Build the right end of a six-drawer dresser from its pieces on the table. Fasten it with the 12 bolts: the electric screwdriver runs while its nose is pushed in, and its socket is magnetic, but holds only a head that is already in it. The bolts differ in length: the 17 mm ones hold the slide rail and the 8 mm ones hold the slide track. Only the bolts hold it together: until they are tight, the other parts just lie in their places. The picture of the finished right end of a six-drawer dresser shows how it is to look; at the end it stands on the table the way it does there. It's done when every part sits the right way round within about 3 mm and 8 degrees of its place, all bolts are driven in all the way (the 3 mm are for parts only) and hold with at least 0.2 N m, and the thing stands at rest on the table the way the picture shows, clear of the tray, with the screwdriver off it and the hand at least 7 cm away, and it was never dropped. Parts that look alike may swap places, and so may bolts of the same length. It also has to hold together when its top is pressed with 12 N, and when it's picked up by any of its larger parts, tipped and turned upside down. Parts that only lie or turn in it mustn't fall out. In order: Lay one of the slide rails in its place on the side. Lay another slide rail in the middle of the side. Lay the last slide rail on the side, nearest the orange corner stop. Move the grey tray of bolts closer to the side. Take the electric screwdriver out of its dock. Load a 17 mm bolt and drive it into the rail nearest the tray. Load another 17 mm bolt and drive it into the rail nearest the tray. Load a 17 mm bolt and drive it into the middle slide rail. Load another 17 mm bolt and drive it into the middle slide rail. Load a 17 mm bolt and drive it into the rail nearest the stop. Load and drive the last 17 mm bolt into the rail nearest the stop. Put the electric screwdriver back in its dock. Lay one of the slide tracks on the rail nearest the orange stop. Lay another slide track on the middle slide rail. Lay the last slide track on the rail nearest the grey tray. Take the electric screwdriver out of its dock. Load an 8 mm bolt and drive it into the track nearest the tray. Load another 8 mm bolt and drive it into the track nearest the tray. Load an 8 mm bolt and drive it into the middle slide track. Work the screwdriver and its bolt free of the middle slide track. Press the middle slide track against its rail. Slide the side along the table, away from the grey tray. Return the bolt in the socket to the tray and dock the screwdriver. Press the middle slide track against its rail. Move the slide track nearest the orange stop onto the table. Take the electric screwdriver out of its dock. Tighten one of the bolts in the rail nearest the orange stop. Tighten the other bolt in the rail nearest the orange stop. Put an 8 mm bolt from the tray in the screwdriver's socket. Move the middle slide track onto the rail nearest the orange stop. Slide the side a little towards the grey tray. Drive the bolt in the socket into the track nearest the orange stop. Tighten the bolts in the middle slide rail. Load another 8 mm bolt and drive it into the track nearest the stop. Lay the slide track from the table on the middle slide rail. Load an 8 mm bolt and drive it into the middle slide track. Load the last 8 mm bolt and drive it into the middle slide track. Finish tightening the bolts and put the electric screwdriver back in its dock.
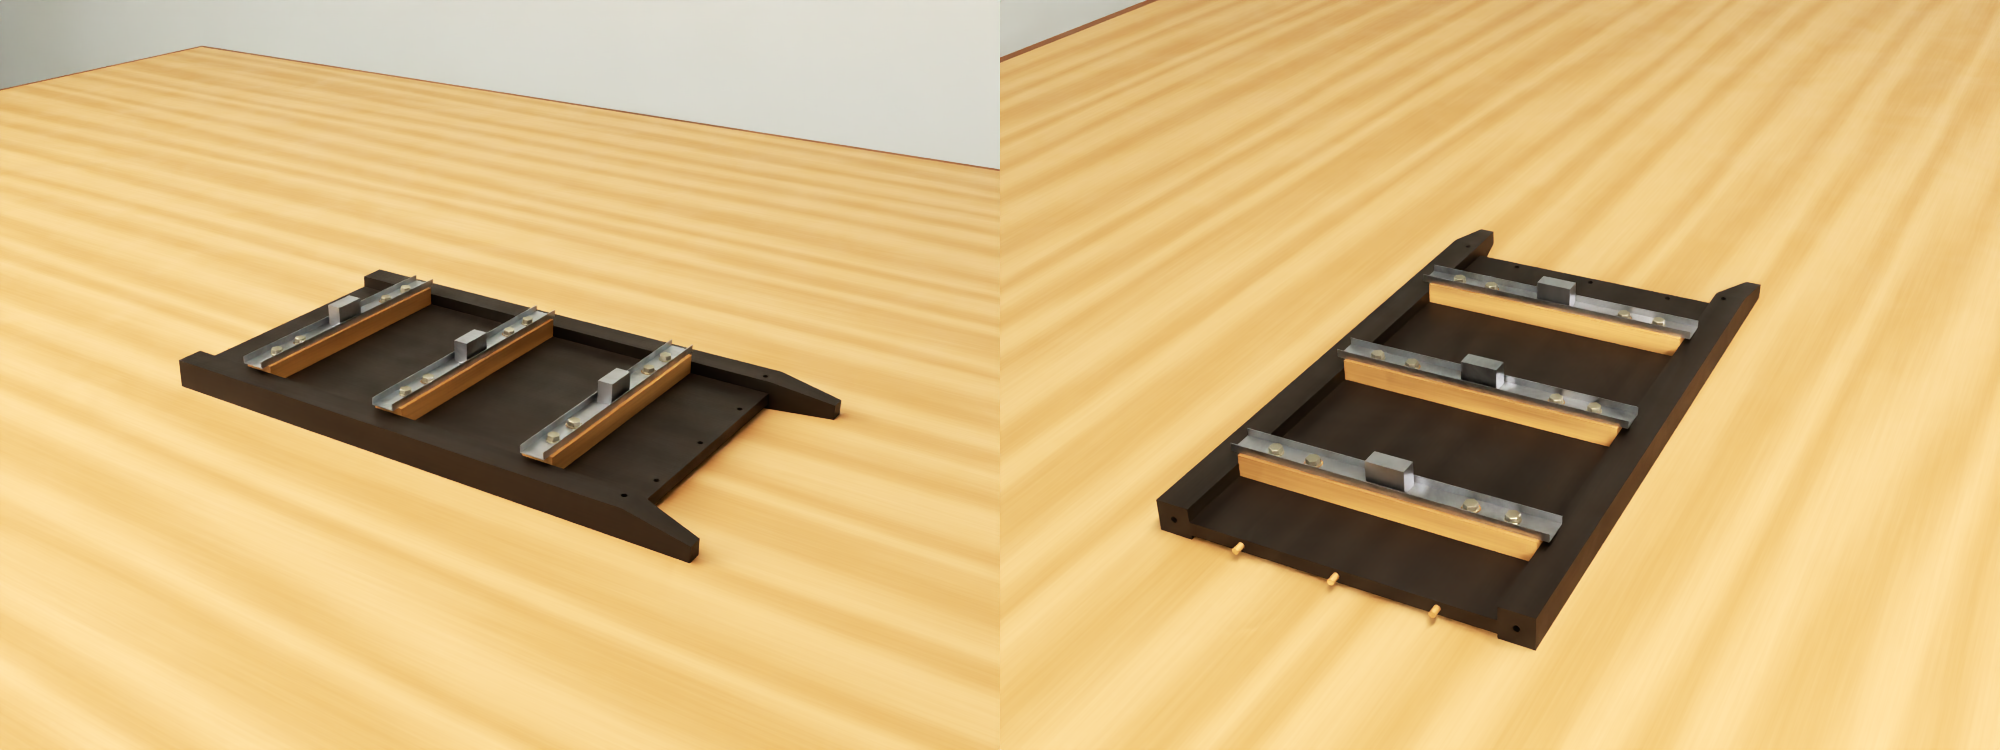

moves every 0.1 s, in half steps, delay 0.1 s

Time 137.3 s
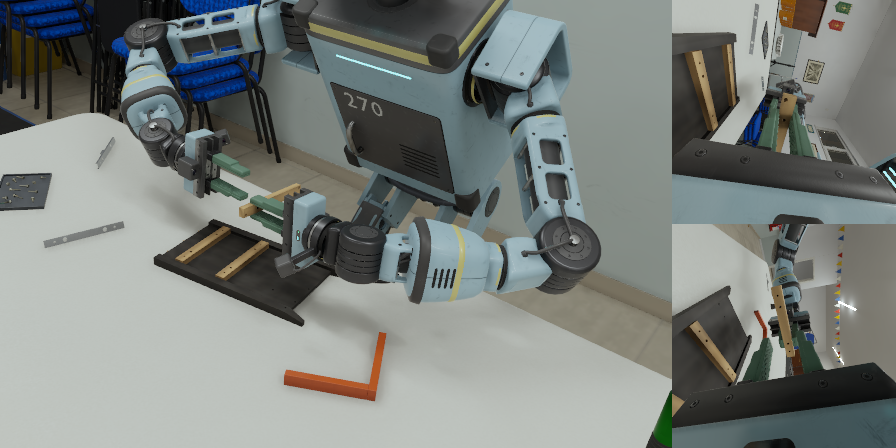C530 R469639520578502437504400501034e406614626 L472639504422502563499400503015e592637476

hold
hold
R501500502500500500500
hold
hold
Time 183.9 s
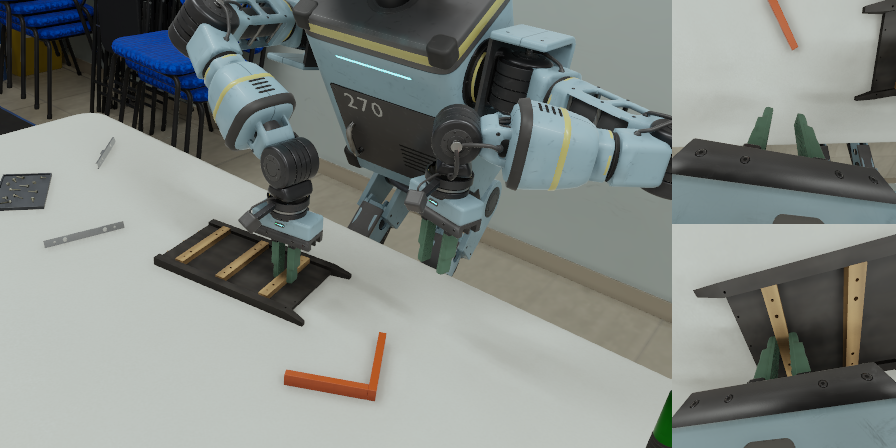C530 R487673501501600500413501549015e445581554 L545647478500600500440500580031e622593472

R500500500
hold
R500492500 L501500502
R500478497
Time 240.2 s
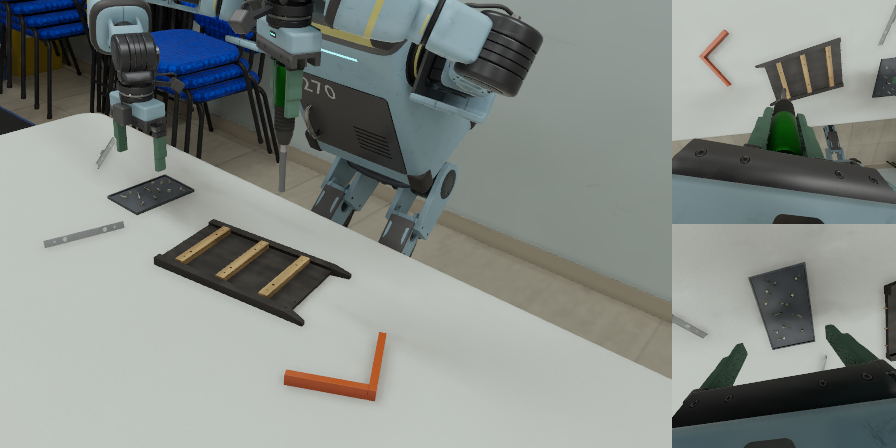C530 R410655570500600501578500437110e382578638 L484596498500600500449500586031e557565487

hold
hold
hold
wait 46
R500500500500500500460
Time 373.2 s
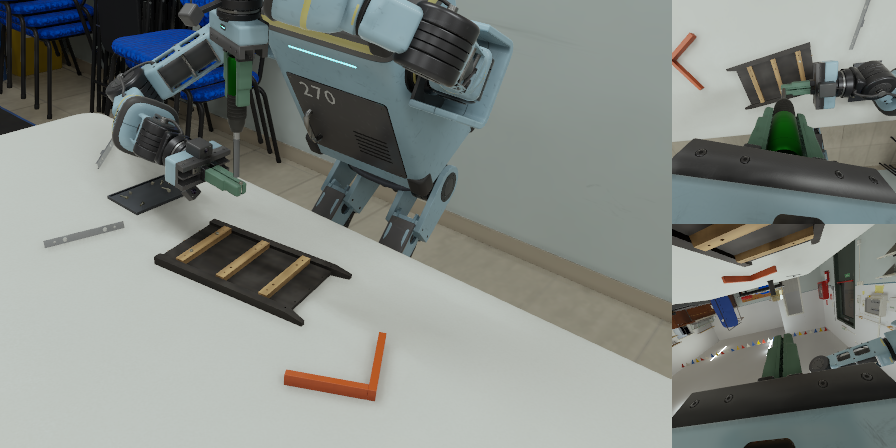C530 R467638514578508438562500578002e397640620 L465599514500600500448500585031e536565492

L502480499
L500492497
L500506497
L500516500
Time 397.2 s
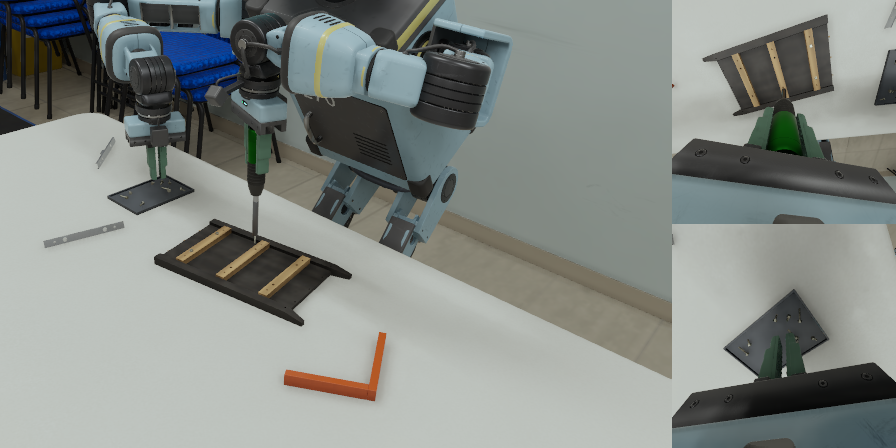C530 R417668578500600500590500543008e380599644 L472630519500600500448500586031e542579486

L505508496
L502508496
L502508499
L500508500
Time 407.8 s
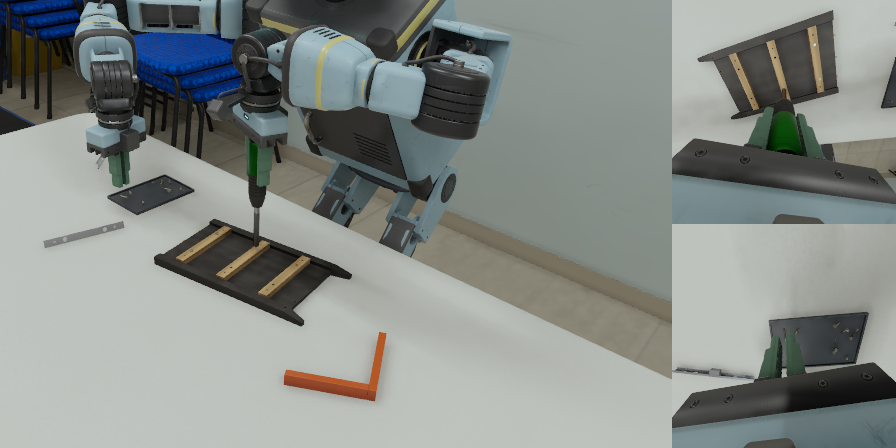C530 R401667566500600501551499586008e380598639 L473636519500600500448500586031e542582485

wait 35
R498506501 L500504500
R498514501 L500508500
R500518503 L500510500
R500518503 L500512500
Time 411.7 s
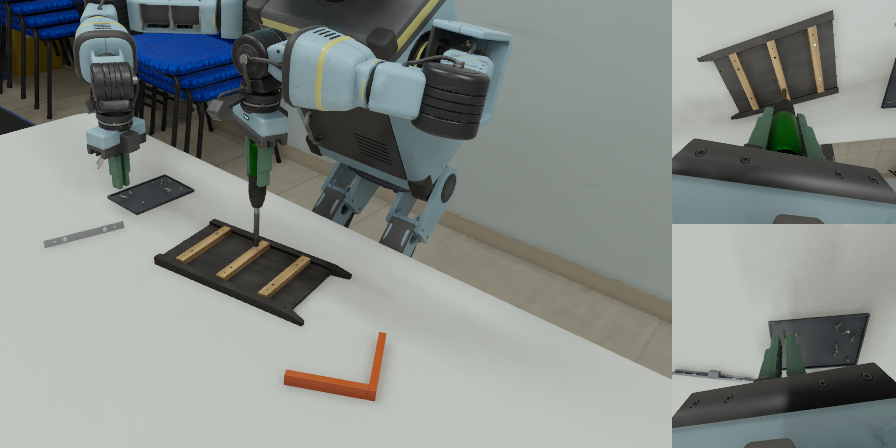C530 R401669566500600501551499586008e380599639 L473636519500600500448500585031e542582485

R498516501
R498516501 L500510500
R500514500 L500510500
R499512498
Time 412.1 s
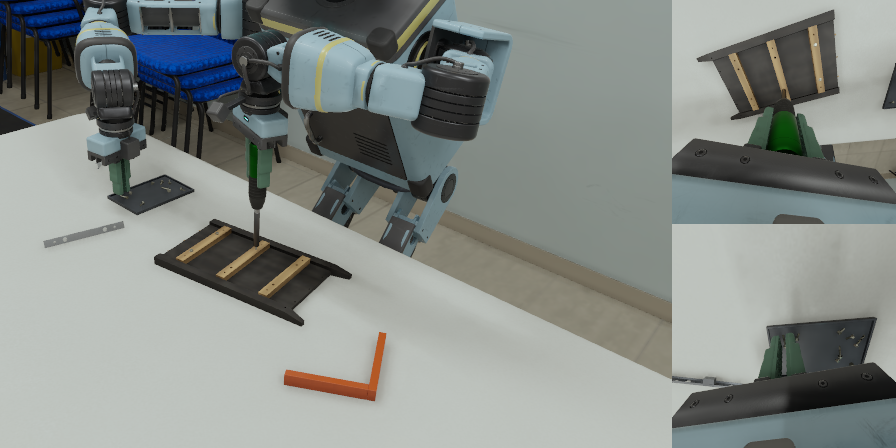C530 R400672567500600501551499586008e380601639 L473637519500600500448500585031e542583485

R499510498
R500508500 L499510498
R500506500
R500504500 L499512498
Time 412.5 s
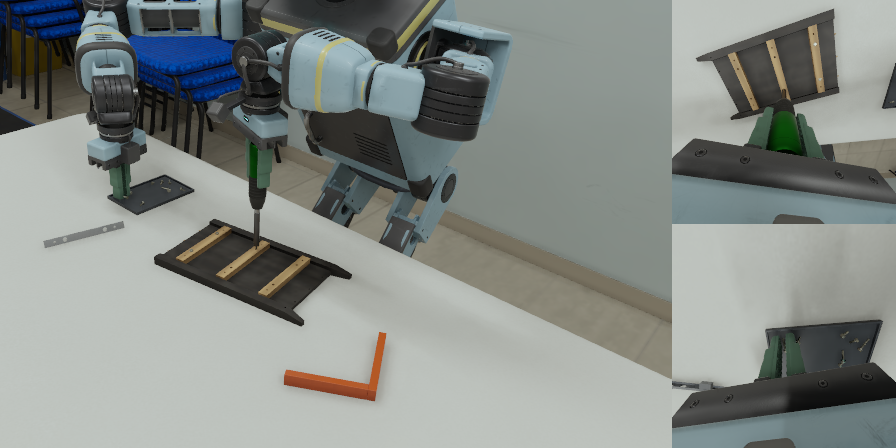C530 R400674567500600501551499586008e380602639 L473637519500600500448500586031e542583485

hold
R502504499500500500492
L502510499
hold
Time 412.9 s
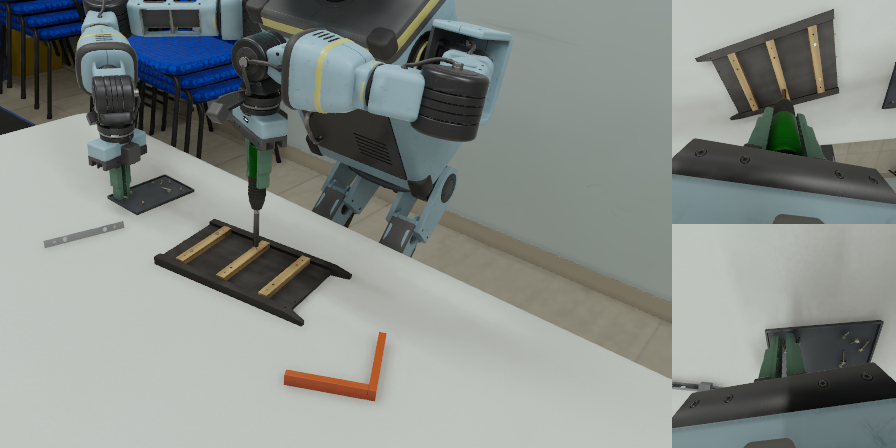C530 R400675567500600500551500586007e380602639 L473637519500600500448500586031e542583485

L500510500
L500510500
hold
hold
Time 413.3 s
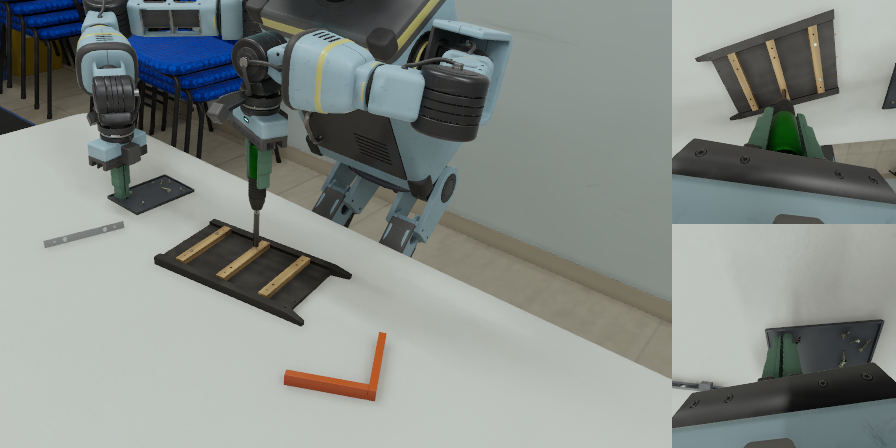C530 R401675567500600500551500586002e380602639 L473637519500600500448500585031e542583485

hold
R500502500 L499510498
R500498500
R500492500 L500510497
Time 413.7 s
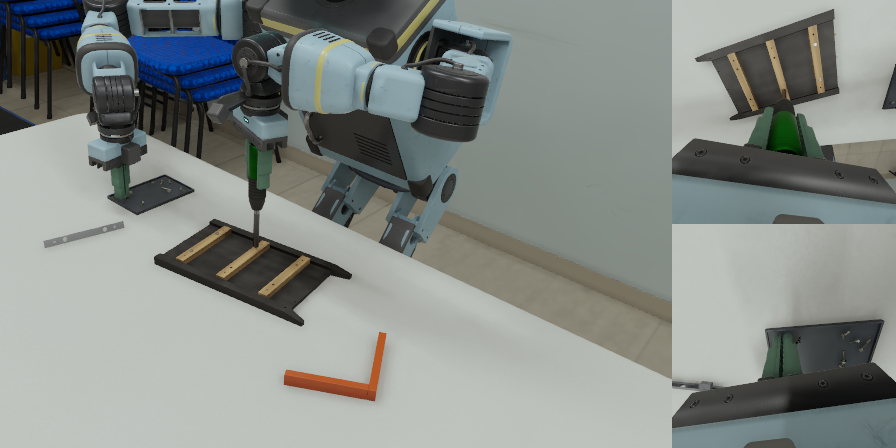C530 R401675567500600500551500586002e380602639 L473637519500600500448500585031e542583485

R499486498
R498482497
R498484497
R499488498 L502512499
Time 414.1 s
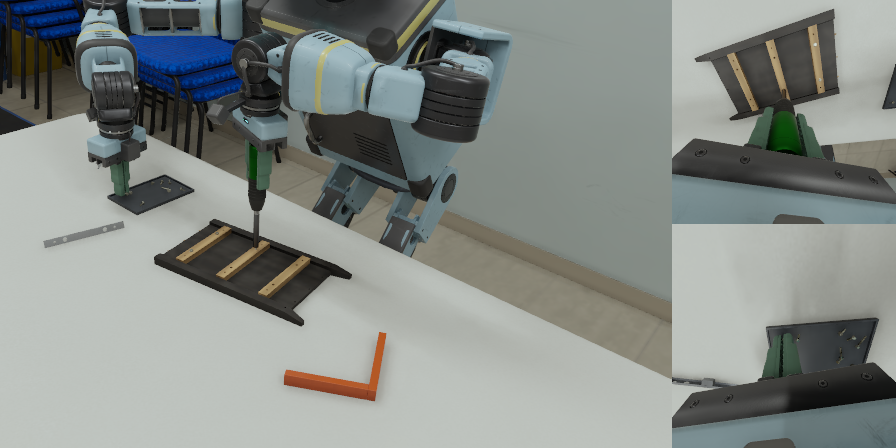C530 R400672567500600500551499586002e380601639 L473637519500600500448500585031e542583485

R500494500
hold
hold
hold
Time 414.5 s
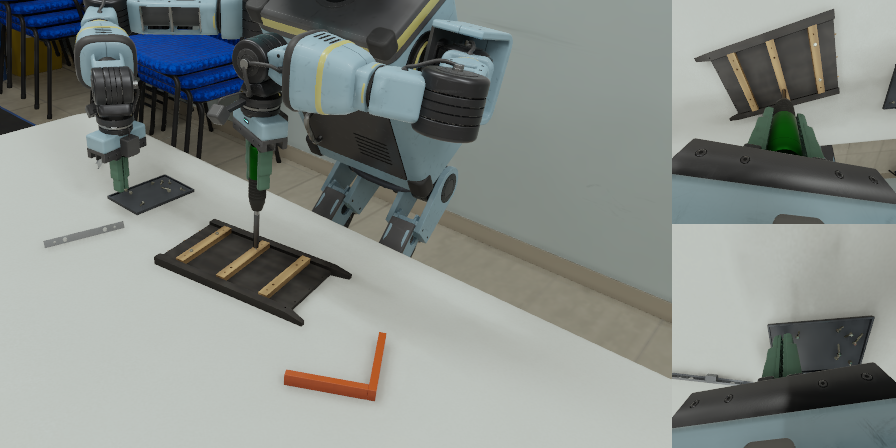C530 R400670567500600500551500586002e380600639 L473638519499600500448500585031e543583485

L500510497
hold
hold
L500510500
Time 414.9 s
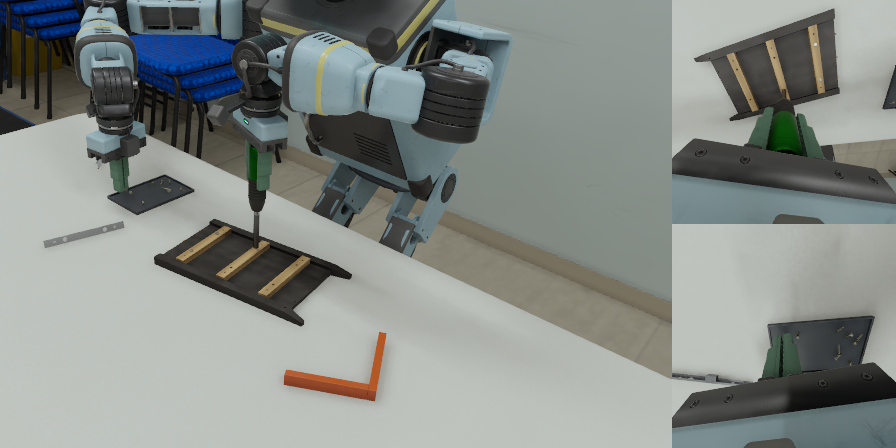C530 R400670567500600500551499586002e380600639 L473638519500600500448500586031e543584485

hold
L500510500
hold
L499510498
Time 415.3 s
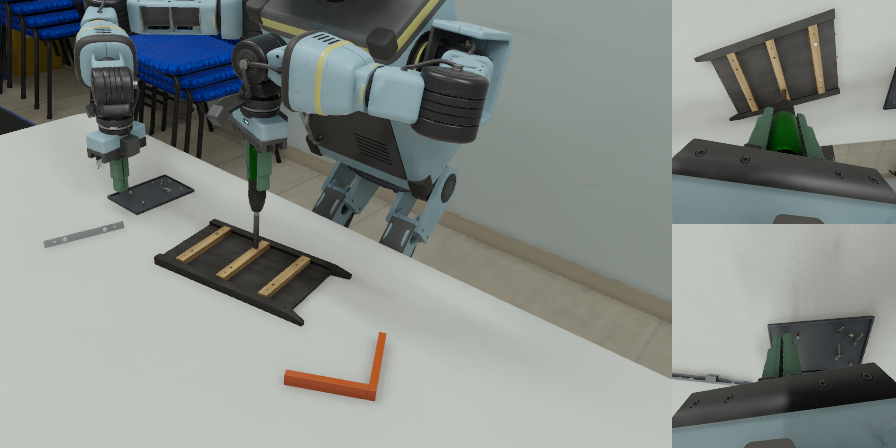C530 R400670567500600500551499586002e380600639 L473638519500600500448500585031e542584485

hold
L499510498
L499510498500500500500
hold
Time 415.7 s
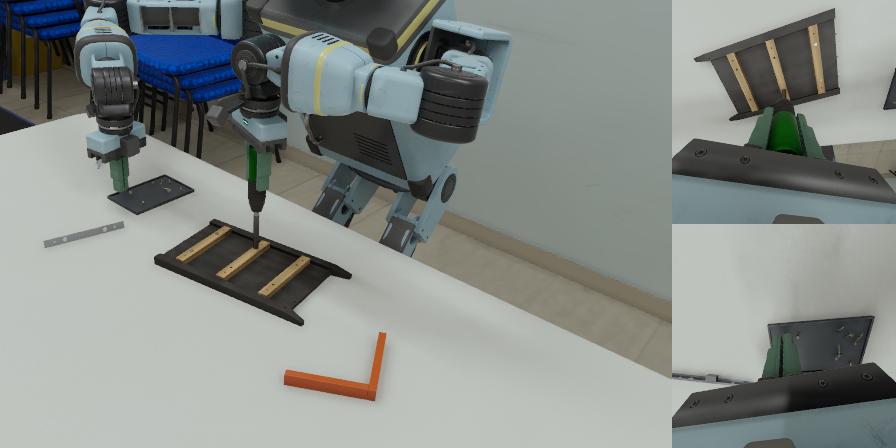C530 R400670567500600500551499586002e380600639 L473638519500600500448500585031e542584485

hold
L500510500
hold
hold
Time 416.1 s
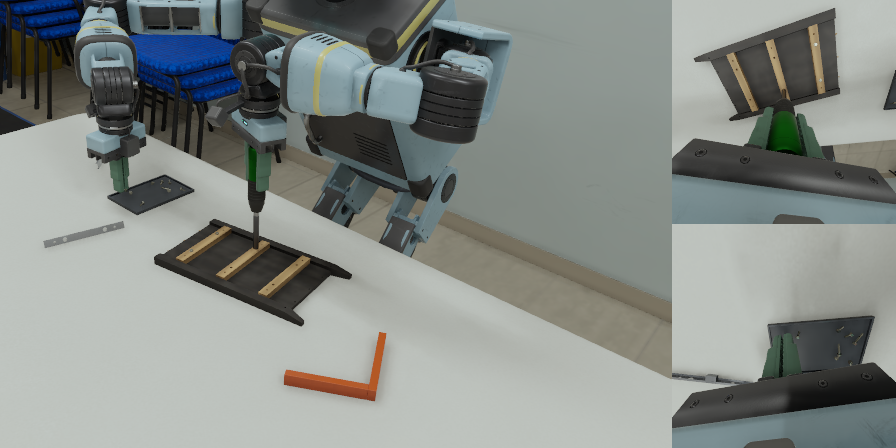C530 R400670567500600500551499586002e380600639 L473638519500600500448500585031e542584485

hold
L502510499
hold
hold
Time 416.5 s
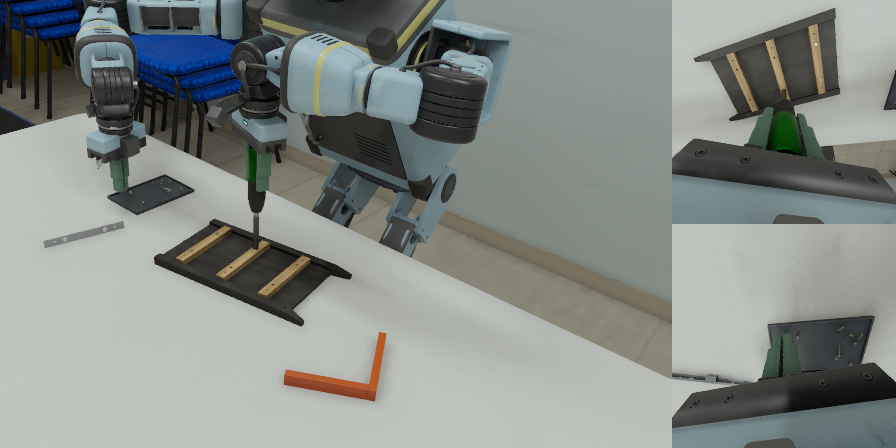C530 R400670567500600500551499586002e380600639 L473638519500600500448500585031e542584485

hold
hold
hold
hold
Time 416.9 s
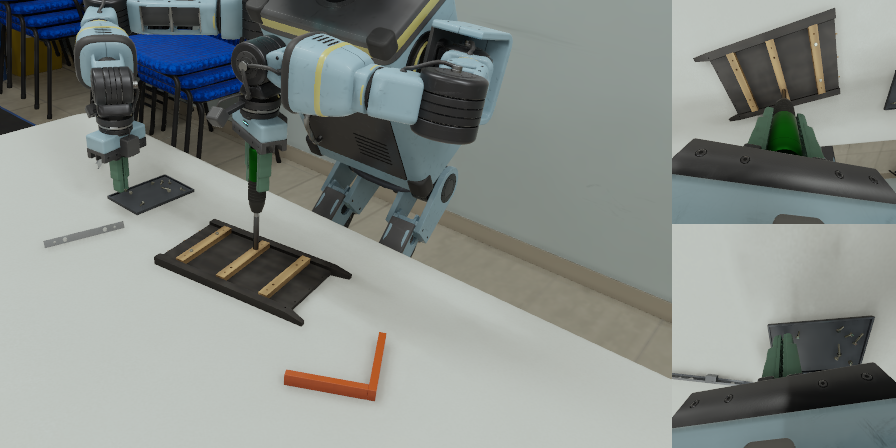C530 R400670567500600500551499586002e380600639 L473638519500600500448500585031e542584485

L500504500
L500502500
L500500500
L502500499
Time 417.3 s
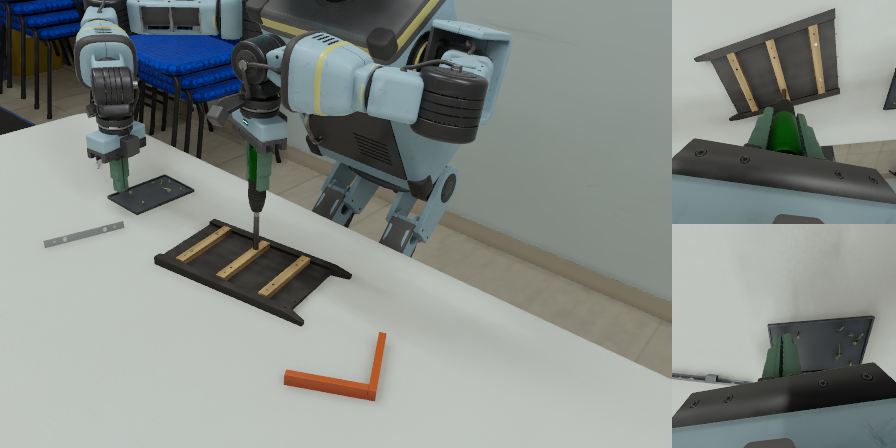C530 R400670567500600500551499586002e380600639 L473638519500600500448500585031e542584485

hold
hold
hold
hold
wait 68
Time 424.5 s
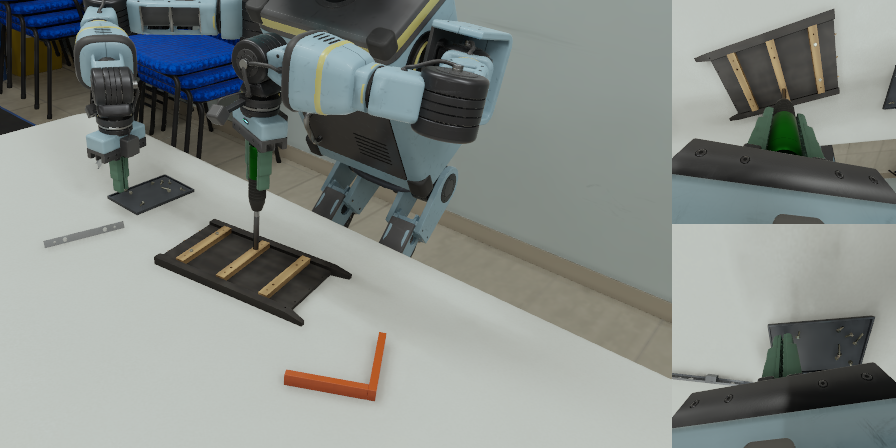C530 R400670566500600500551499586002e380600639 L473638519500600500448500585031e542584485

hold
hold
hold
hold
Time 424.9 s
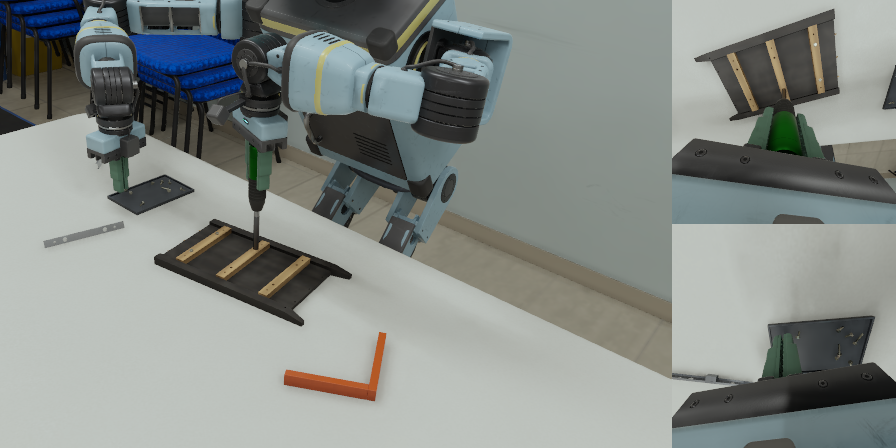C530 R400670566500600500551499586002e380600639 L473638519500600500448500585031e542584485

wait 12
L500502500
L498502501
L495502494506500495500
L491504485514500492500
L487504477521500488500
L486504473526500488500
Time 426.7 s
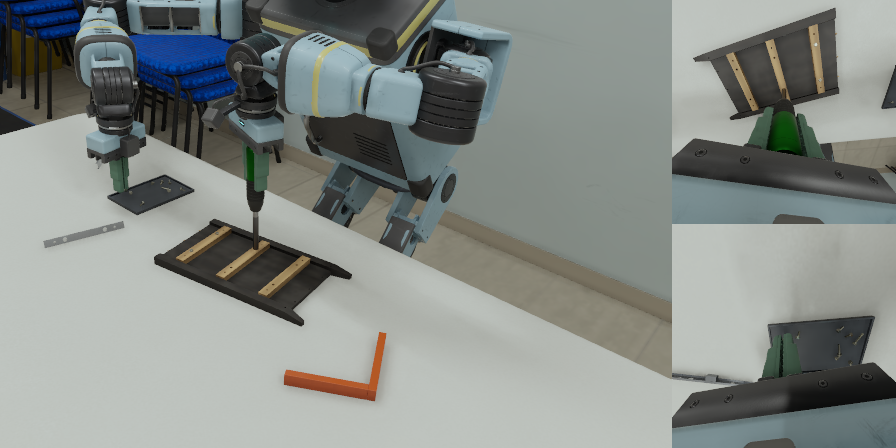C530 R400670566500600500551499586002e380600639 L472637518503600505448497585031e541585485

L484506472529500485500
R500498500 L484508472528500484500
R500482500 L484510472528500484500
R504462499499500498500e500478503 L482512471528500484500
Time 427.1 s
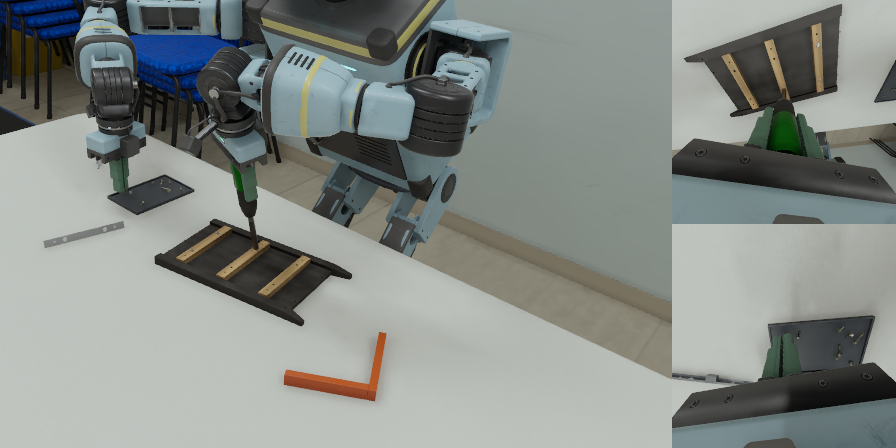C530 R400670566500600501551499586002e380600639 L469639511514596524447487584031e537589486

R522444486490500487500 L486510475523500487500
R541436471480502475500 L491506485517500492500
R560438456471504462500 L495498494
R573442444463506453500 L497490500
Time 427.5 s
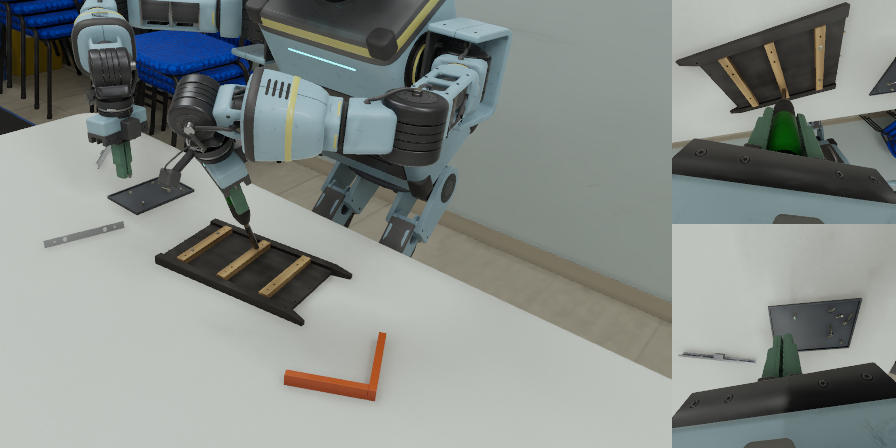C530 R405660563509599493552501586002e380597641 L466641506523589540445478580031e530594488

R575446440461506447500 L498482501e500484500
R572448437461506447500e501522512 L501474502498500501500
R572450437461506447500 L504464505492500503500e509476498
R577452436461506447500e502534496 L502452509488500507500
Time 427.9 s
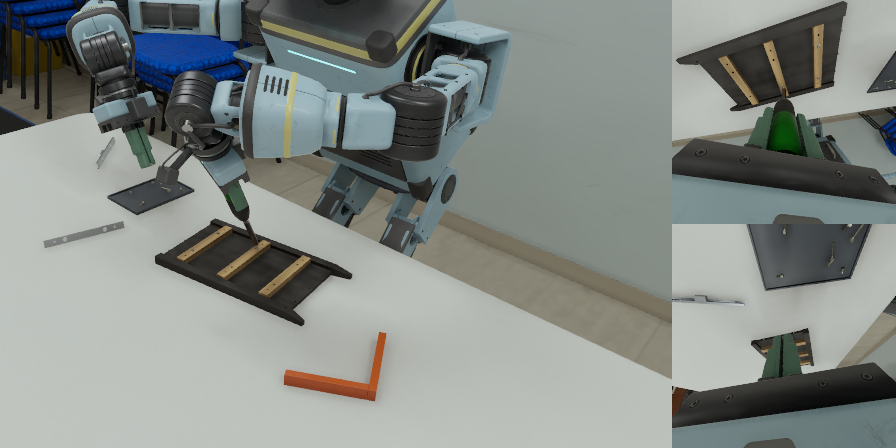C530 R420648551543584467556504583002e380601644 L466638506523589540445478580031e530591488

R584468438464504447500 L503442518482500509500
R583466434464504450500 L499412521475500514500
R584484438468502452500 L500406520474500515500
R582492439470502455500 L501402517474500515500
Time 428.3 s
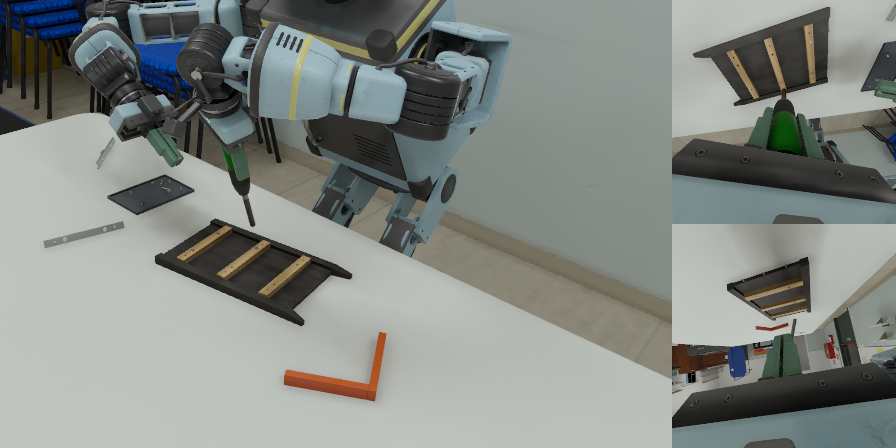C530 R437639537567551447560503580002e381610641 L466624509516595527447485583031e533583488

R579498439471504459500 L500416513477500513500e513438513
R576500441475504464500 L500436510480500510500
R570500446482502473500 L500452510486500508500
R567502453489500483500 L499460508488500507500
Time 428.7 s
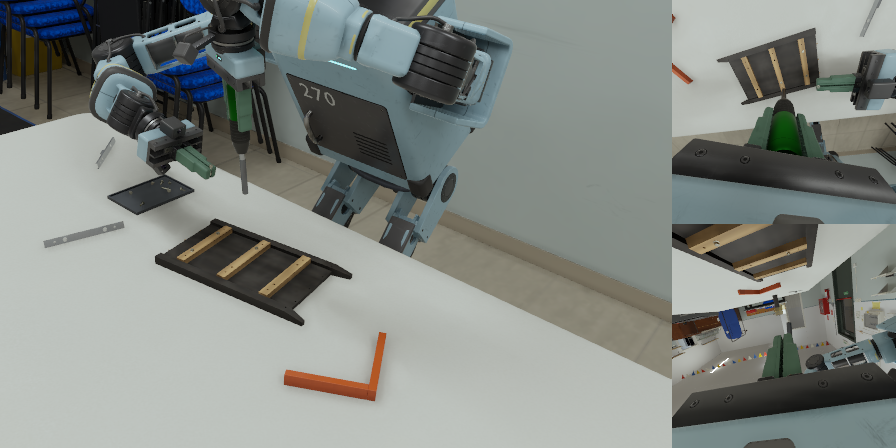C530 R454637524577518439562501578002e387629631 L466607512506599510447495585031e536570490

R555502460 L496464505488500507500
R540506469 L494474502489500506500
R522504483 L494484502494500505500
hold
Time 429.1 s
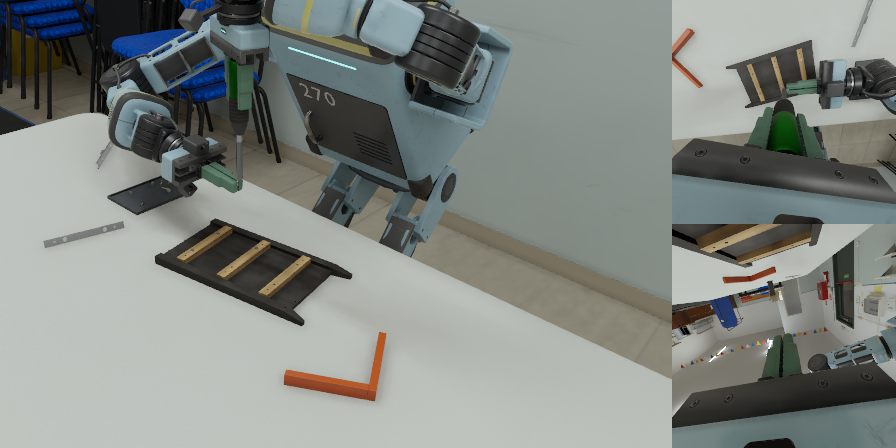C530 R466638516578509438562500578002e393636621 L465600514501600501448499585031e536565492

hold
hold
hold
hold
R500500500
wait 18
L504500502
L506502505
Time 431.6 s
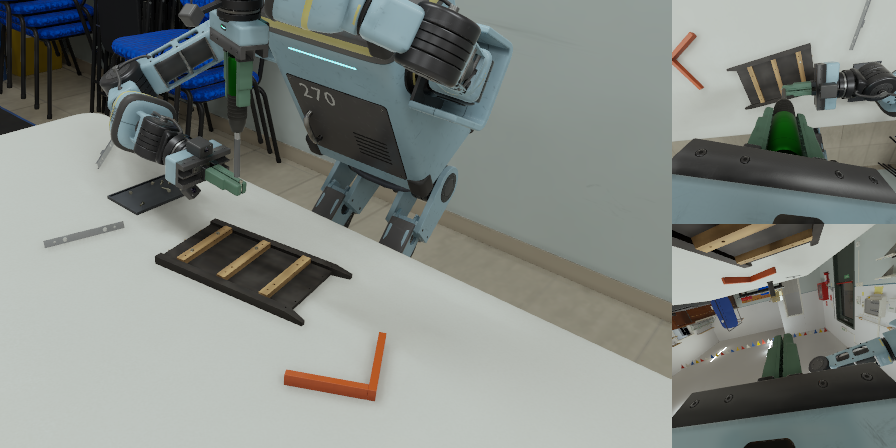C530 R467638515578509438562500578002e394636620 L465599514500600500448500585031e536565492

L508504507
L505504506
L502504503
L501506502
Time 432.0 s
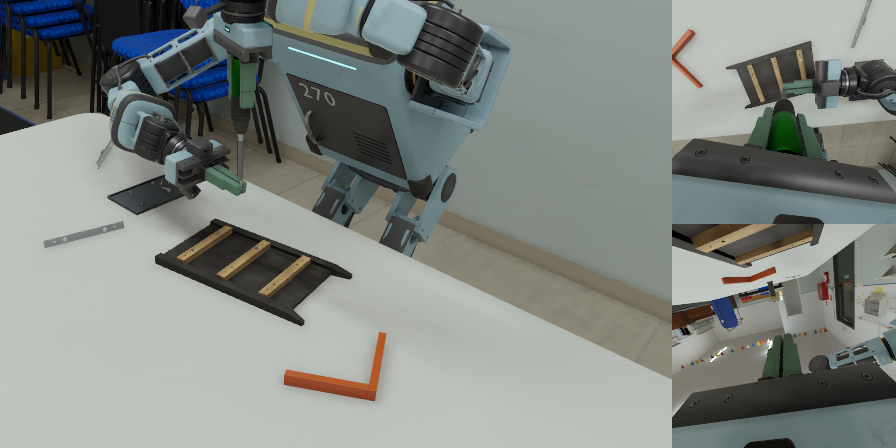C530 R467638515578509438562500578002e394636620 L466600515500600500448500585031e537565492

L502508499
L502508499
L500508500
L500510500
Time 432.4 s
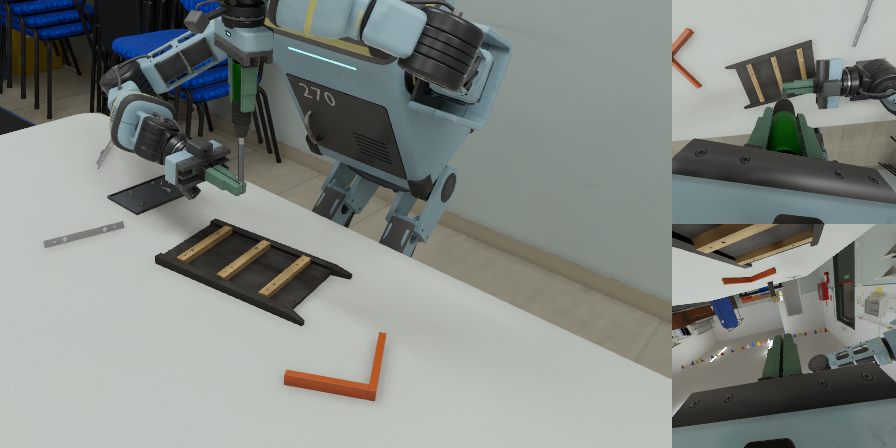C530 R467639515578509438562500578002e394636620 L466602515500600500448500585031e537566491

L500512500
L500512500
L500512500
hold
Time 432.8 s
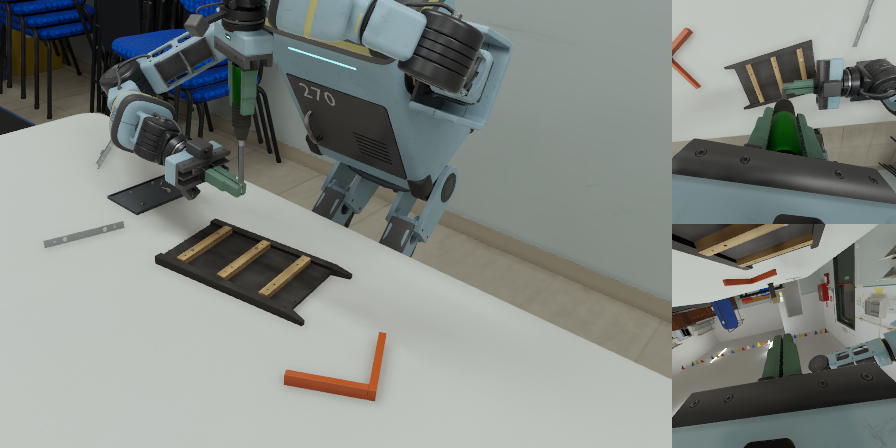C530 R467639515578510438562500578002e394636620 L466603515500600500448500585031e537567491

hold
hold
L500502500
L500498500
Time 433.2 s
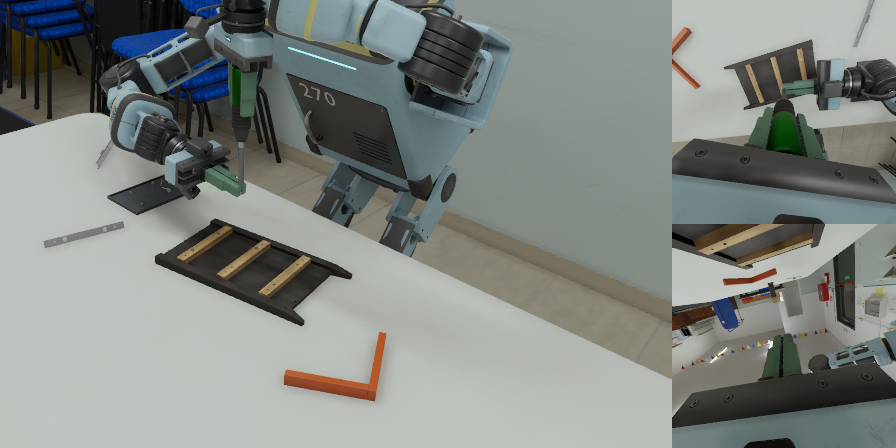C530 R467639515578510438562500578002e394636620 L466603515500600500448499585031e537567491

L500496500
L500494500
L500494500
Le501492504
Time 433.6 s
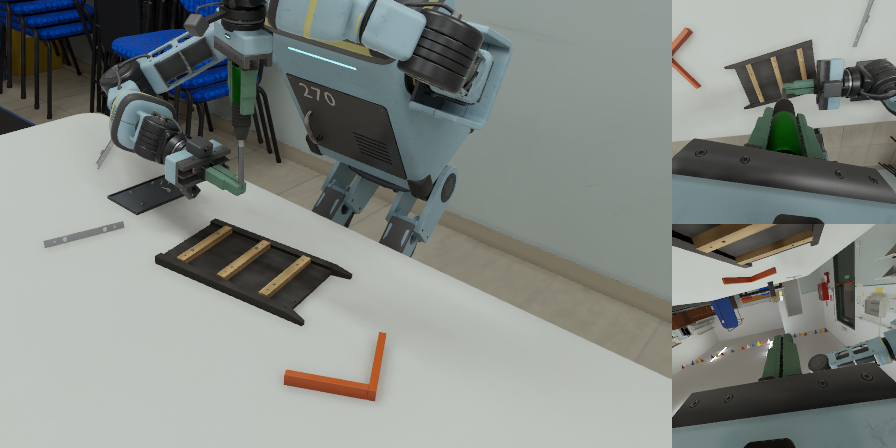C530 R467638515578509438562500578001e394636620 L466602515500600501448500585031e537567491

hold
hold
hold
hold
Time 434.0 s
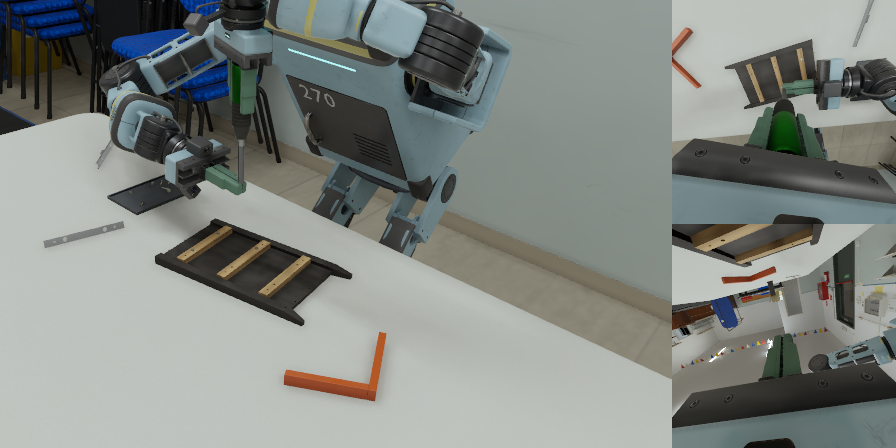C530 R467638515578509438562500578001e393636620 L466602515500600501448500585031e537566492

hold
hold
hold
R500500500500500500500
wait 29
R501500502500500500514
R501502502500500500508
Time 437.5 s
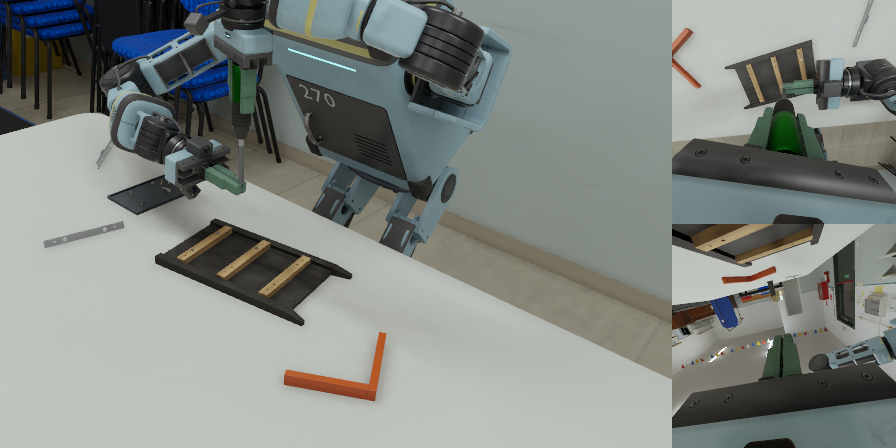C530 R467638515578509438562500578001e393636620 L466602515500600500448500585031e537566492

R500502500
hold
hold
R492496506
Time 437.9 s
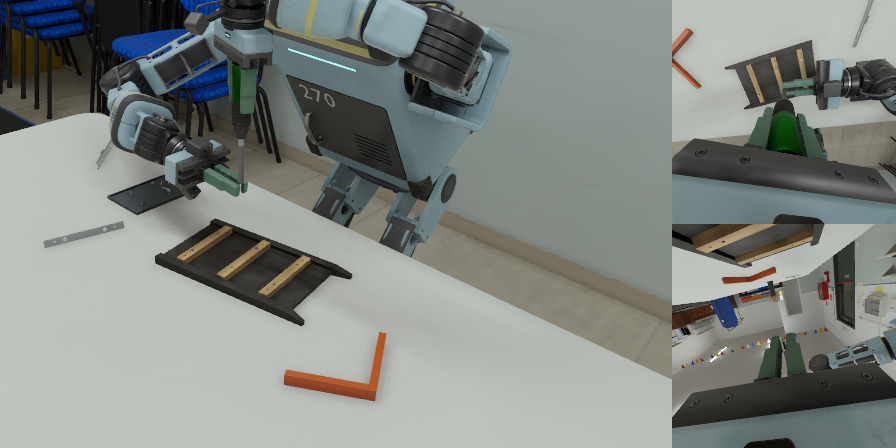C530 R467638515578509438562500578008e393636620 L466602515500600500448500585031e538566492

R477492516
R460488533504500505500e474468538
R447488556511500514500 L498498501
R439492572519498528500 L498510494
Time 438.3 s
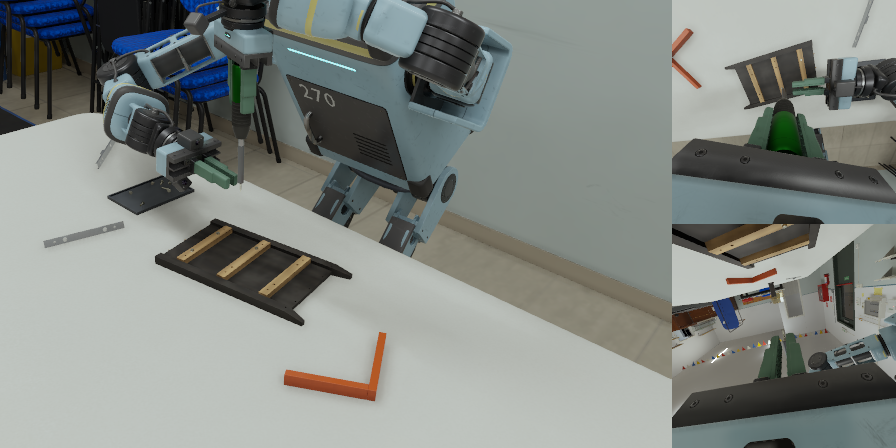C530 R461637520578512438562500578008e391634624 L466602515500600500448500585031e538566492

R438500583530498542500 L496528485
R439508588538498552500 L495548471
R435516593541498557500 L493566458
R435528596544498557500 L491564459
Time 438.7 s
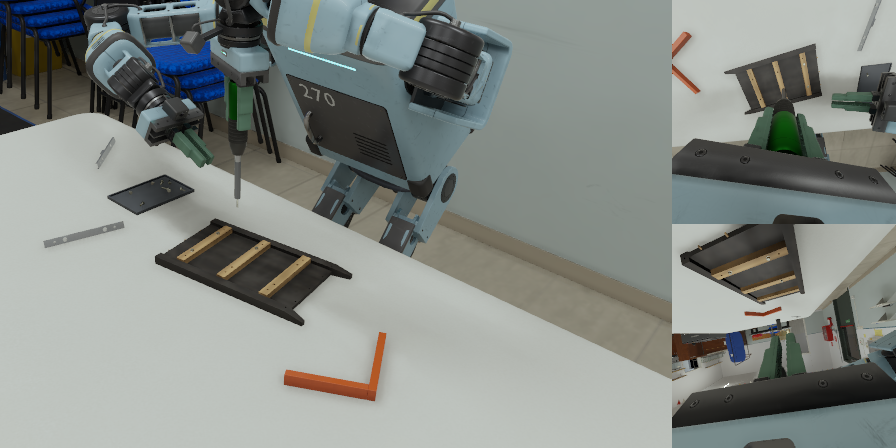C530 R447637538568549446561502579008e381610638 L465610510500600500448500585031e538569490

R435534593544498557500 L492546471
R434542589543498555500 L495532481
R436552585542498554500e501460507 L497530487e502510496
R440560582540496552500 L499530488
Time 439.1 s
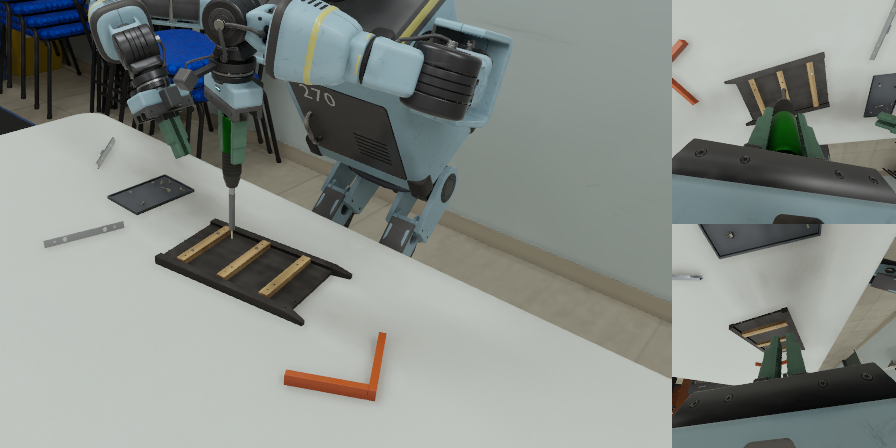C530 R433645558541585467560502580008e380595646 L464620504500600500448500585031e538576488

R441562581539496551500 L500530490
R447564572535496546500 L499528496
R456562561531496540500e500496474 L499524498499502498500
R472558542522498526500 L500520500
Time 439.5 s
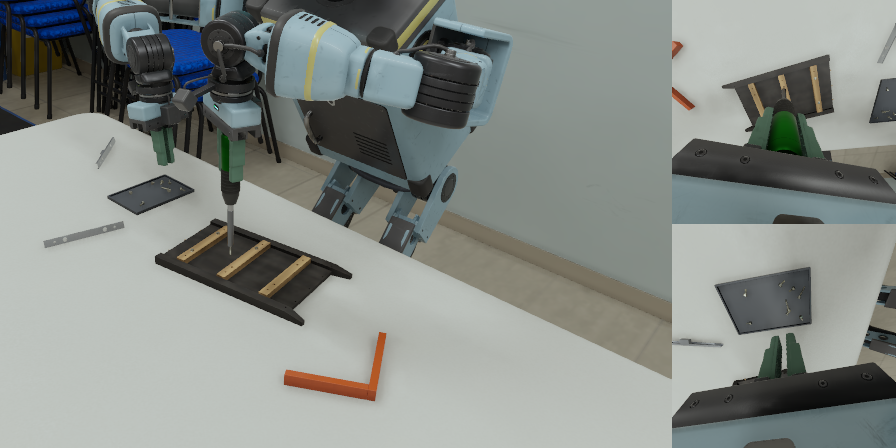C530 R421658574509599493557501582008e380591645 L464627503500600500448500585031e539579487

R489552519513500513500 L500516500500500500500
R499538506504500505500 L499508498e502498499
Re501506494
hold
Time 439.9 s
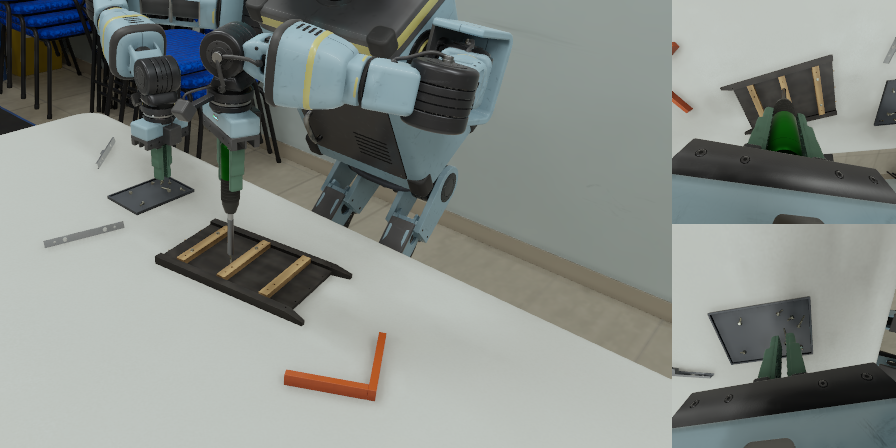C530 R419668578500600500557500582008e380593641 L463630502500600500448500585031e539581486

R501502502 L501502502
hold
hold
hold
hold
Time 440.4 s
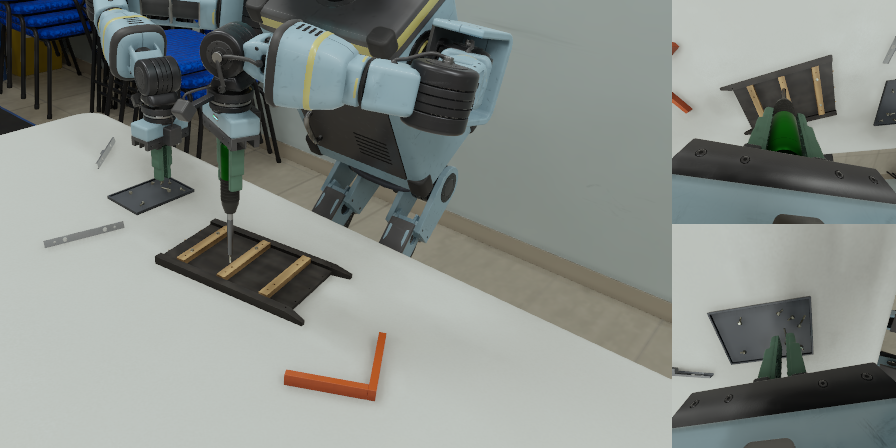C530 R419668578500600500557500582008e380593641 L463630502500600500448500585031e539581486

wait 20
L501500502
L504502505
L505506506e503496500
L502508503
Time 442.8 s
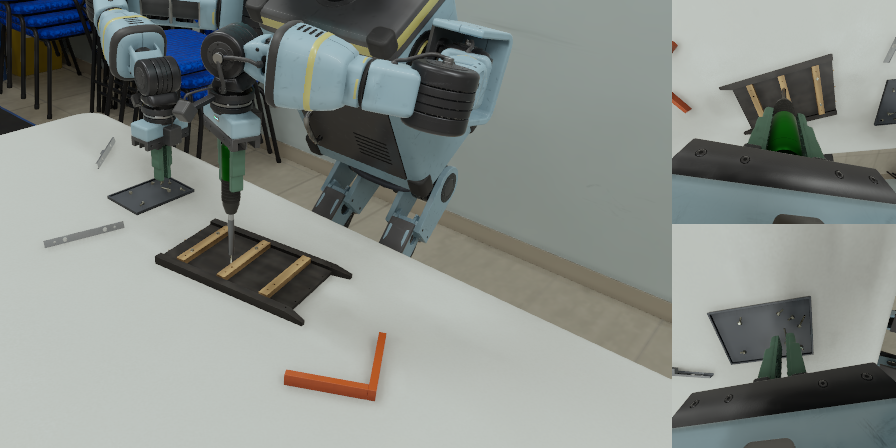C530 R419668578500600500557500582008e380593641 L464631503500600500448500586031e539582486

L501508502
L498506501
L498508501
L500508500
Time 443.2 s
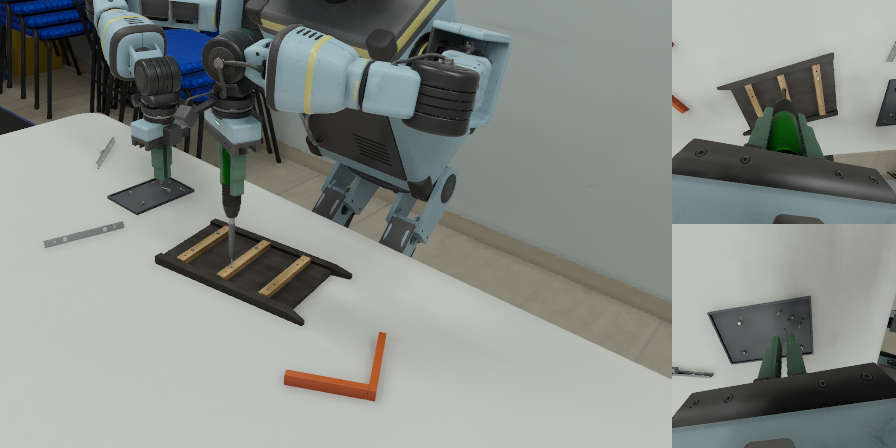C530 R419668578500600500557500582008e380594641 L464633503500600500448500585031e539582486

L500510500
L500508500
L500508500
L501506502
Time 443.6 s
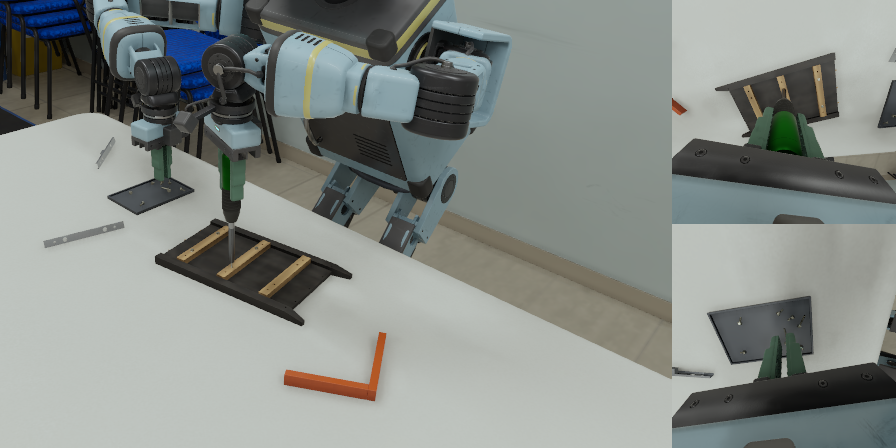C530 R419668578500600500557500582008e380594641 L464635503500600500448500585031e539583486

L501506502
L500498500
hold
hold
